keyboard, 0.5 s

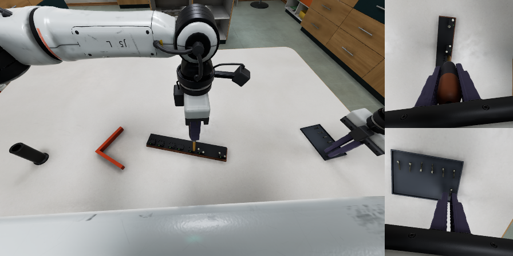R 509 490 224, 0 100 0, 25 0 -97, 7. L 7 361 233, 0 100 0, 5 0 -100, 32. Base. Camera 522, 0 83 56, 100 0 0

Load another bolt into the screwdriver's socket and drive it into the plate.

R> f13 e4 z2 L> x10
